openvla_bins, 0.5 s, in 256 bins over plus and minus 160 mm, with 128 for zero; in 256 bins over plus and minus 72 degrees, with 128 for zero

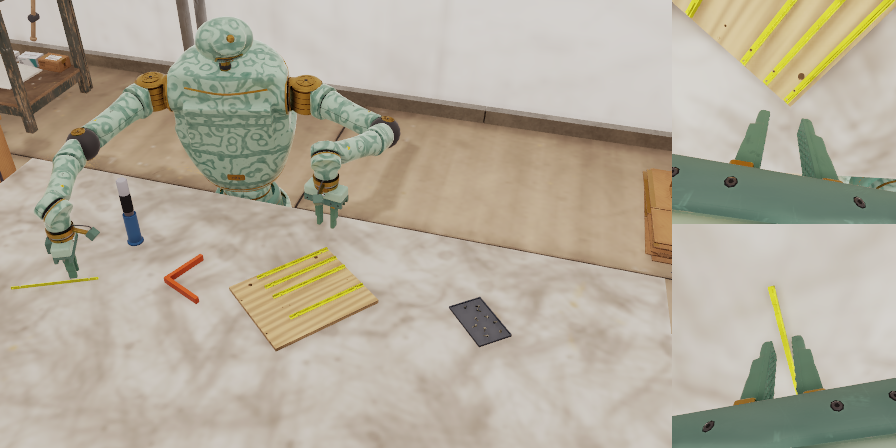R -713 126 1789, 0 79 62, 18 61 -77, 18. L -26 -7 1821, 0 79 61, -89 -27 36, 30. Base. Camera 1240, 0 -79 -61

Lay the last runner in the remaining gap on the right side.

127 142 140 128 128 128 41 128 128 128 128 128 128 70 128 128 128
